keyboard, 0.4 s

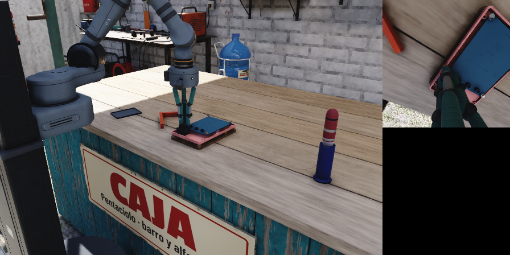R -32 431 1092, -1 100 0, 84 1 55, 12. Base. Camera 1242, -1 38 92, 100 2 0

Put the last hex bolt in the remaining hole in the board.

> f2 x5
